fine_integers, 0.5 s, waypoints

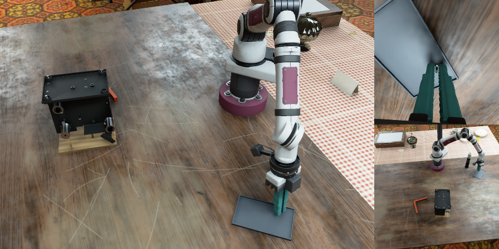R 414 238 17, 6 12 -99, -88 47 0, 6. Camera 1024 250 795, -68 -31 -66, -42 91 1
41354,23761,1668,-15523,25952,1101,641

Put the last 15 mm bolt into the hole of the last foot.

42067,23708,1754,-15522,25958,1099,342
